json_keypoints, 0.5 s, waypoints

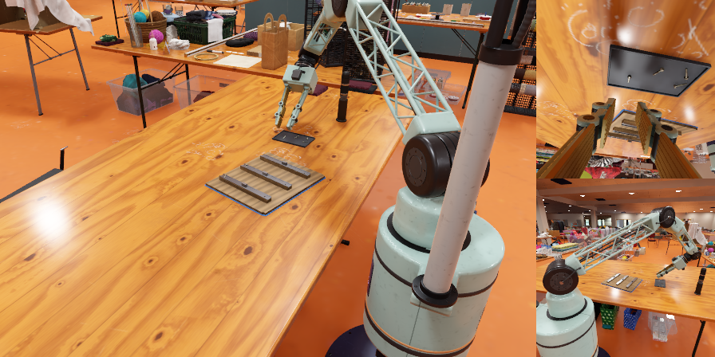R 653 -493 72, -3 76 -65, -100 -2 1, 36. Base. Camera -7 943 728, 39 -77 -50, -89 -46 1
{"arm": {"points": [656.2, -583.8, 150.4, 681.2, -492.5, 71.5, 625.1, -493.8, 72.2]}, "base": [0.0, 0.0, 0.000]}

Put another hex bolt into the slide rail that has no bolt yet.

{"arm": {"points": [654.9, -607.0, 112.4, 680.2, -508.5, 42.8, 624.2, -510.0, 43.0]}}
